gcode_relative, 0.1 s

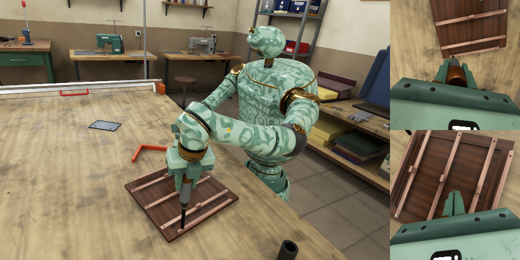R 565 193 43, 36 45 -81, 78 -63 0, 2. L 624 421 189, -1 -22 -98, -100 3 0, 30. Base. Camera 786 879 598, -32 -83 -45, -94 32 8

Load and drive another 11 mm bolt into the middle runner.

T1 G91 G1 X-9.7 Y-2.8 Z-1.9 A-2.2 B2.2 C-0.1 S0.4
T2 G91 G1 X0.0 Y0.0 Z0.0 A0.0 B0.0 C0.0 S0.3
